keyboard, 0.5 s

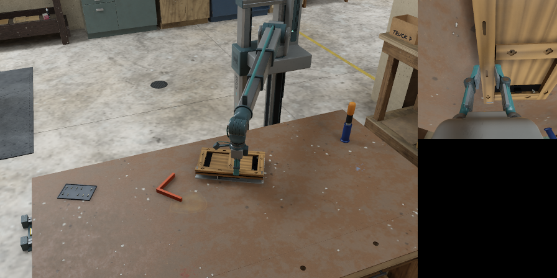R 104 1146 1430, 0 100 1, 14 -1 99, 28. Base. Camera 1209, -1 56 83, 100 2 0

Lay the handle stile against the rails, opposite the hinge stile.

> f6 w3 x10
